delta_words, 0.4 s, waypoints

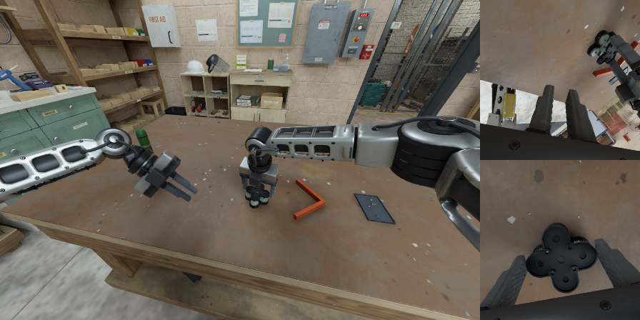R 63 399 395, 6 98 18, 92 2 -39, 83. L -138 327 308, 70 71 -5, 65 -61 45, 16. Base. Camera 448, 0 57 82, 100 0 0

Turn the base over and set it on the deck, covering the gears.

R left 1 up 16 near 1 close 10 L right 0 B500500500
